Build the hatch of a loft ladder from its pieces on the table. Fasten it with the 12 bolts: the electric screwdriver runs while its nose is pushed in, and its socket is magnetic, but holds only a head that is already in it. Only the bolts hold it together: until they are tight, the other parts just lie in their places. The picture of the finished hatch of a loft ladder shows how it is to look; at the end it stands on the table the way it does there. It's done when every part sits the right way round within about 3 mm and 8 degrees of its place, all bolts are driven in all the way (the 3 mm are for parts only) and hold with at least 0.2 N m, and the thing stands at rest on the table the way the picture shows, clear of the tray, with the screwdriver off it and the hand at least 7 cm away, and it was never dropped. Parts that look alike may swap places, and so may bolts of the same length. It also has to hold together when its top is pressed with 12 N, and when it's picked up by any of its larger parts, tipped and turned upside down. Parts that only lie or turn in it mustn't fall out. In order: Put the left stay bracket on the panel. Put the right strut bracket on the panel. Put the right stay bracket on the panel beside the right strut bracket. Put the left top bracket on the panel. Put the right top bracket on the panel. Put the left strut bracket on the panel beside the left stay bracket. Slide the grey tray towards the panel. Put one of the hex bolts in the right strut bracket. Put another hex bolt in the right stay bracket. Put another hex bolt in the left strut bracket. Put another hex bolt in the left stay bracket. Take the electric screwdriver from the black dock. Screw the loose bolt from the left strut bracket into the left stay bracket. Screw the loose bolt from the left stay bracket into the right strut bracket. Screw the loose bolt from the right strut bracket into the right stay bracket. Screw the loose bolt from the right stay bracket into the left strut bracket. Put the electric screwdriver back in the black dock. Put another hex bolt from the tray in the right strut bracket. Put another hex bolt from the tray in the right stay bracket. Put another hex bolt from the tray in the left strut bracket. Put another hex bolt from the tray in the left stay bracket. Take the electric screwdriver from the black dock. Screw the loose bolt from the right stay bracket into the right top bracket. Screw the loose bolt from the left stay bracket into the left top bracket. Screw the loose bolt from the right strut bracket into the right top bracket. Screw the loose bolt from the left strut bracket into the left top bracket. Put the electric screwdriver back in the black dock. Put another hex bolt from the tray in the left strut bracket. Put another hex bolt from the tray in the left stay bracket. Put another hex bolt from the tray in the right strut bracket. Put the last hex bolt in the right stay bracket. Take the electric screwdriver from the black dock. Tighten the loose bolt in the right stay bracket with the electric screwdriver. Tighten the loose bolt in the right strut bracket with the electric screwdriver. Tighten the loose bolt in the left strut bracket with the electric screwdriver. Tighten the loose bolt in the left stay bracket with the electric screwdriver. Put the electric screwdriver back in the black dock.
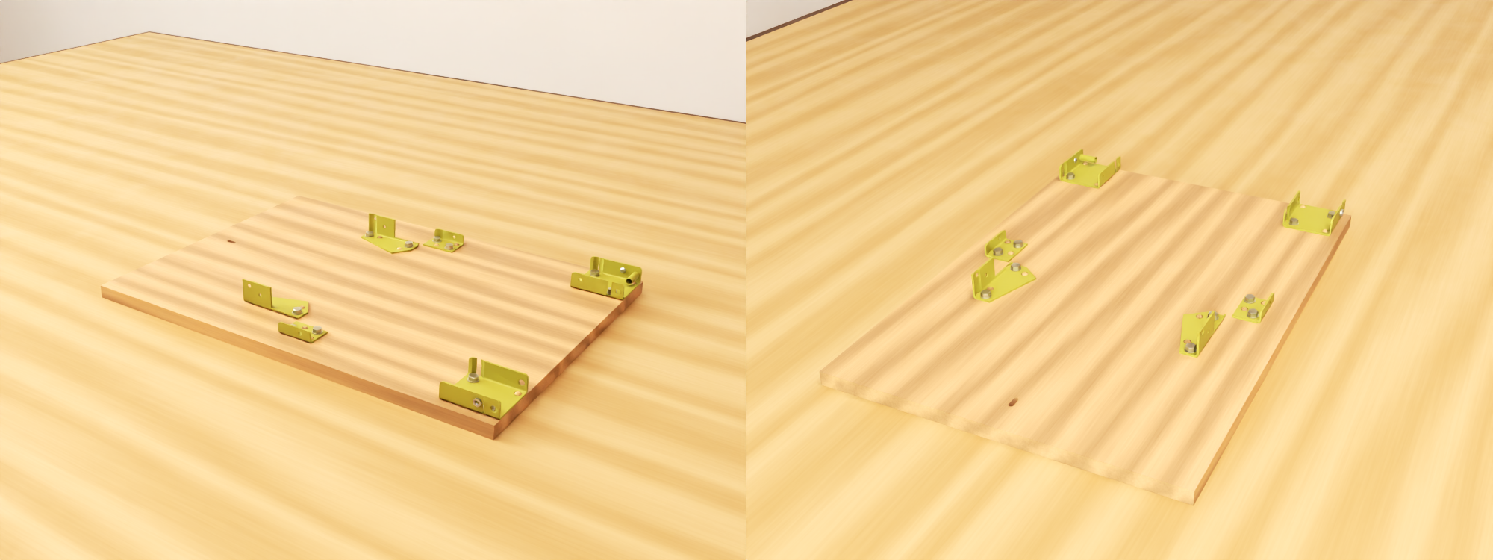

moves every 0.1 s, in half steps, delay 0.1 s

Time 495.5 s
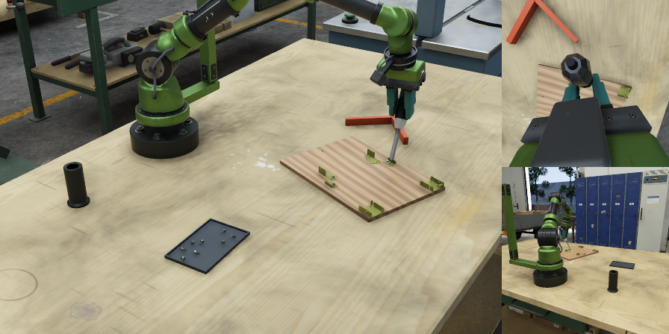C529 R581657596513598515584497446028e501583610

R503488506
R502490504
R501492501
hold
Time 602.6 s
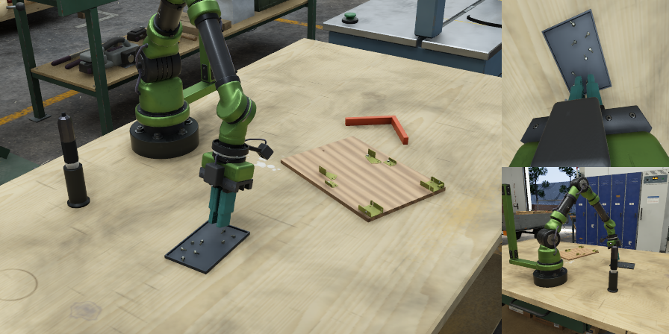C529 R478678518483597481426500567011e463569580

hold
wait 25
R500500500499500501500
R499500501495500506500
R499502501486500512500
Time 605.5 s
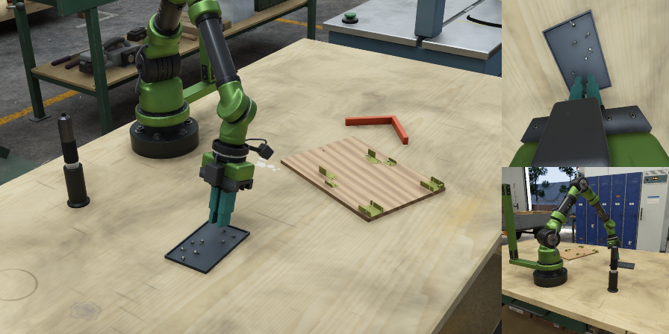C529 R478678518482596480426500567011e464569580

R501506501477500519500
R503508503473502526500
R503508503470502529500
R501508501468502528500
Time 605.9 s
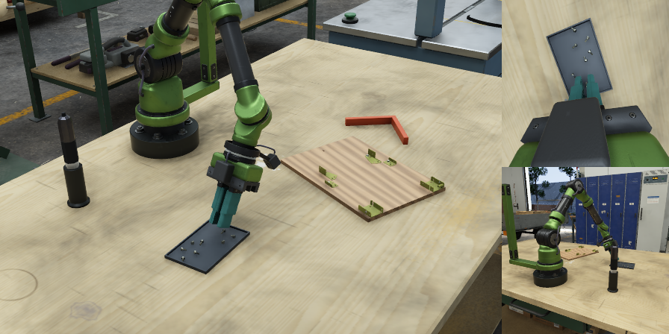C529 R479679519467587464426499568011e473571585

R503506503470502526500
R503506503477502522500
R501508501485500513500e533524512
R500510500
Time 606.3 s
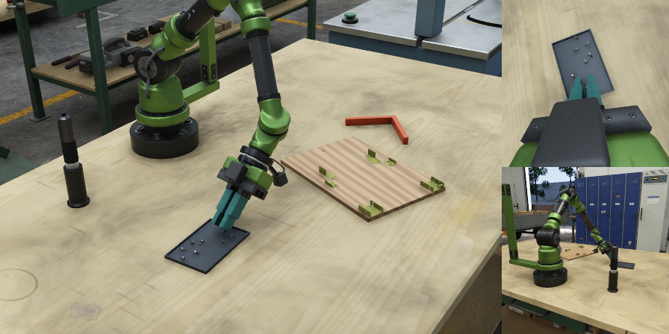C529 R479681519452571449427500568011e489578593

R500510500499500501500
R501508501
hold
hold
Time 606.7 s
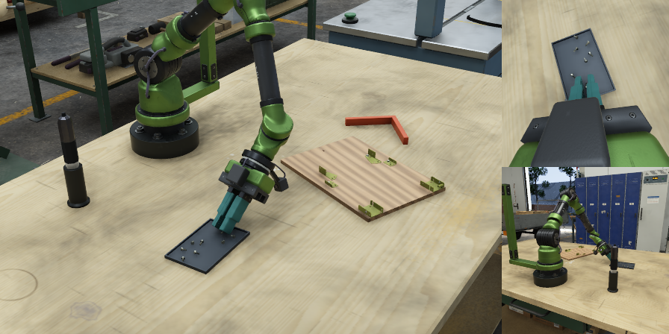C529 R479682519451569447427500568011e491580593

R500504500
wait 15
R499504501500500500489
hold
hold
hold
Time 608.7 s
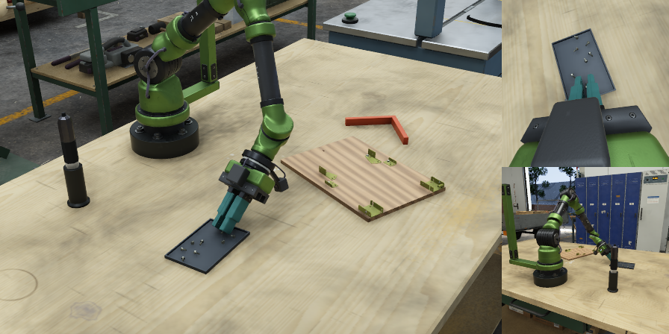C529 R479682519451569447427500568011e492580593

hold
hold
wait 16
R500500500
R501496501
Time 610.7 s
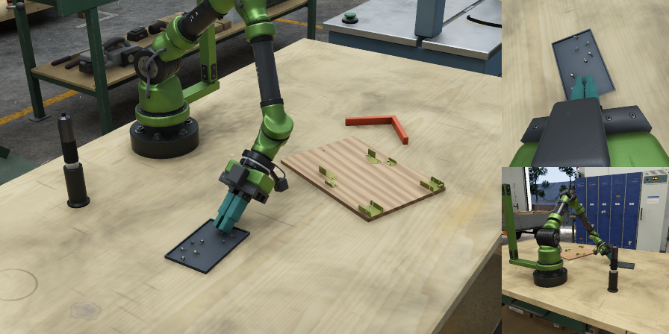C529 R479682519451569447427500568006e492580593

R501490501
R509480505503496497500
R522470512507486496500
R539464523511476491500
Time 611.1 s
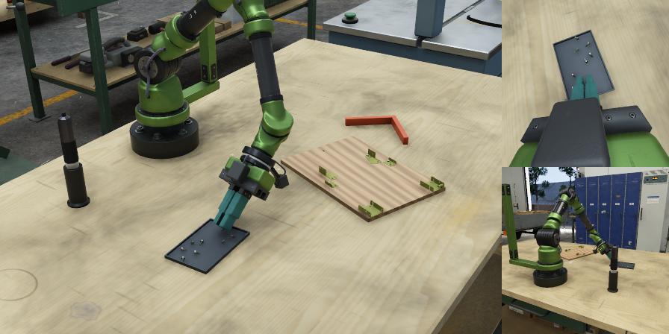C529 R480680520452570447426500567006e490578594

R561466535517466488500
R574476544524458487500
R579490550526454486500
R581498554528452488500
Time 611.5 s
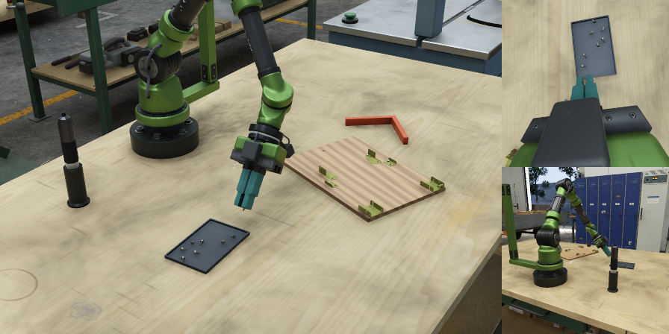C529 R492673527471580447412500547006e480568599

R583500558529450492500
R581500560530450495500
R581500562531450496500
R581502565531450499500
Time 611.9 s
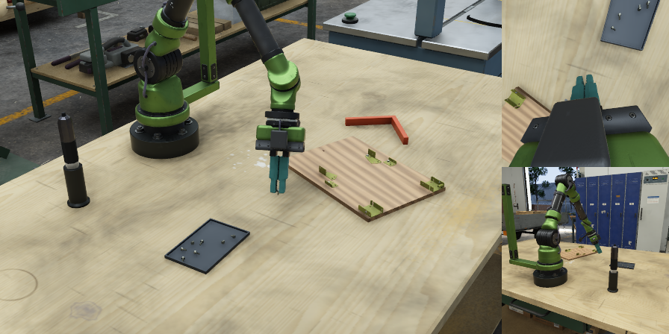C529 R510673539495591460401499511006e472564598

R580506567531450502500
R577510570530450506500
R573516574529450508500
R566522570527454509500
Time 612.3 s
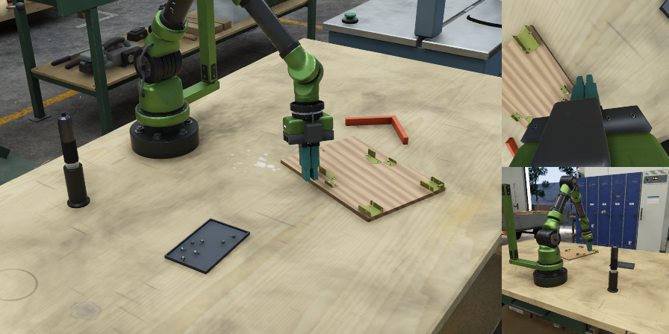C529 R528674554504598482404499474006e473567592

R553526558522462509500
R537524543514474508500e529532475
R521514522507486504500
R507506507503494500500
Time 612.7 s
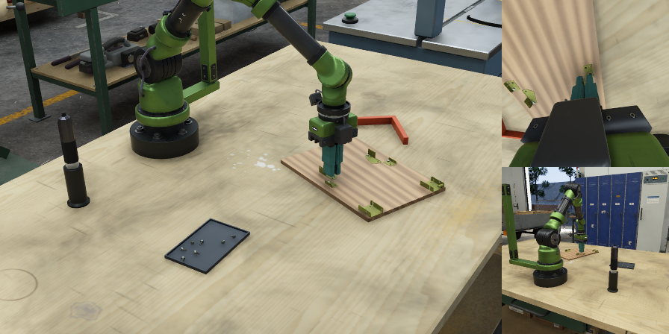C529 R539679567500600499415499447006e480574586

hold
hold
hold
hold
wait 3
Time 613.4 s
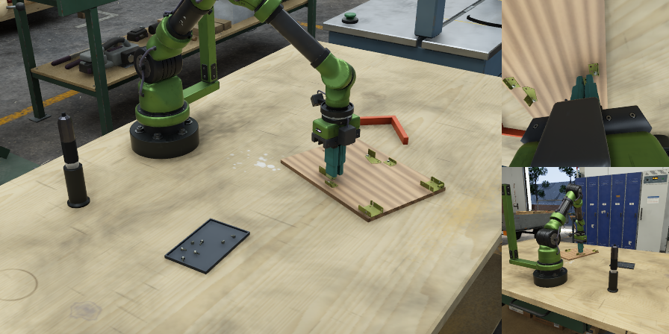C529 R540680568500600500416500445006e480575586

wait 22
R501504499
R501510499
R501512499
R501508499
R501504499
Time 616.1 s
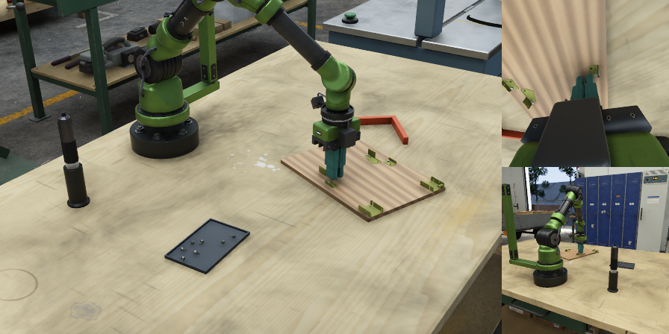C529 R540681568500600500416500445006e481576585

R499504499
R499504499
R501504499
R501504499
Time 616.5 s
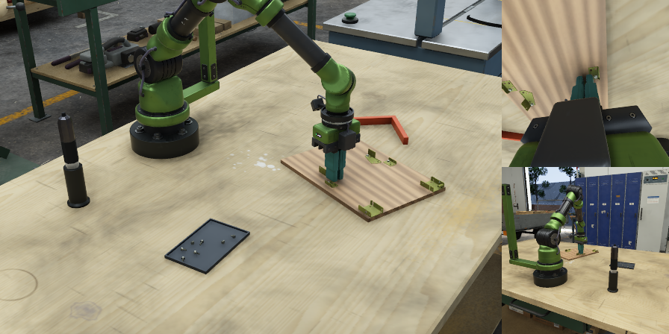C529 R540682567500600500416500445006e482576585

hold
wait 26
R500500500500500500515
R500500500500500500505
hold
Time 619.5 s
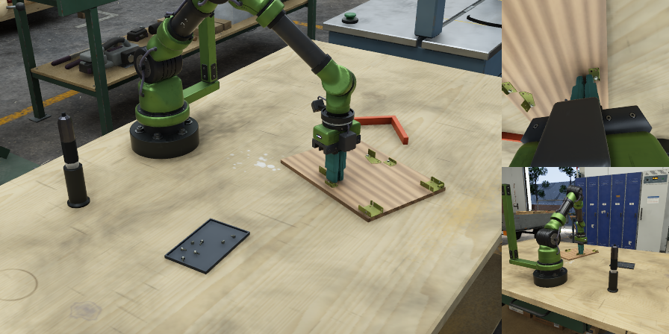C529 R540683567500600500416500445006e482577584

hold
hold
hold
hold
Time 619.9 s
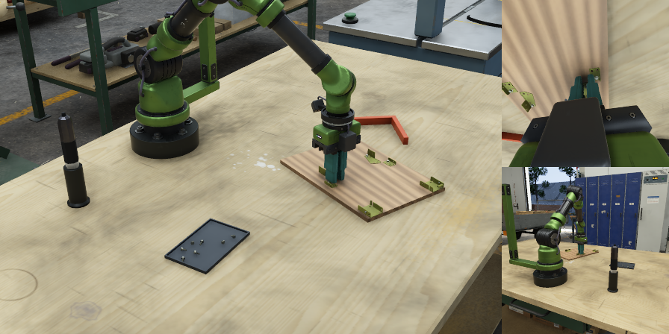C529 R540683567500600500416500445011e482577584

hold
R500496500
R500490500
R500482497
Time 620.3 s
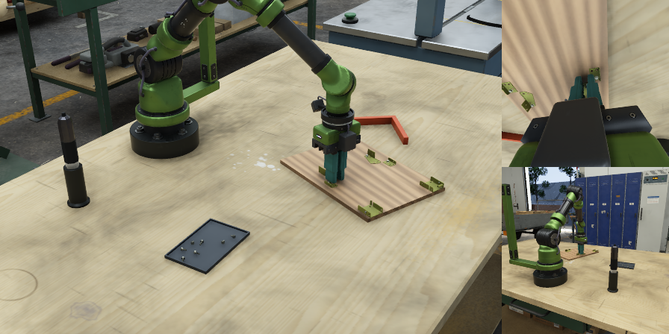C529 R540683567500600500416500445011e482577585

R491474486500496500500
R481468474499490499500
R463470457496484499500
R449474441494478497500
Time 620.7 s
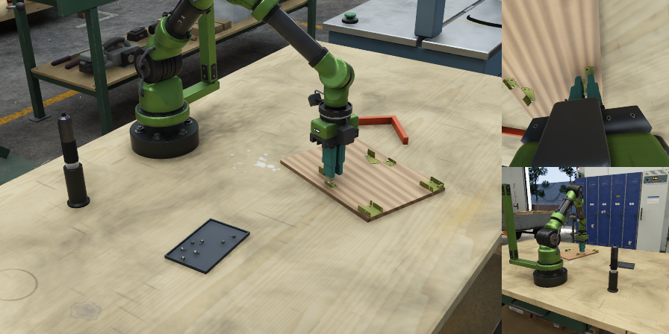C529 R538677564501600500418500442011e478574585

R441484431494474495500
R435492429494472495500
R433496429494472495500
R431498430496474496500
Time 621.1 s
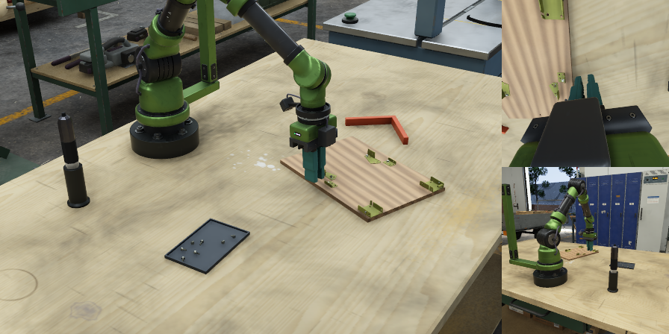C529 R526673550505600496430500428011e468570582

R428500430496474496500
R427502429494472495500
R426500433496472493500e438502475
R423496439497474494500
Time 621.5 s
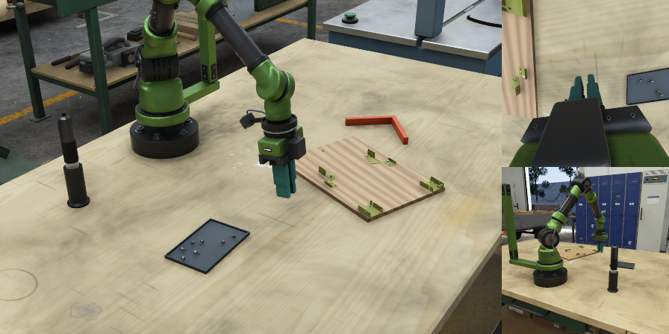C529 R510673534510599493447500415011e457569578

R420496439497474494500
R420498442497472494500e449506485
R418500445496472493500e459506491
R415500448497474492500e467504494
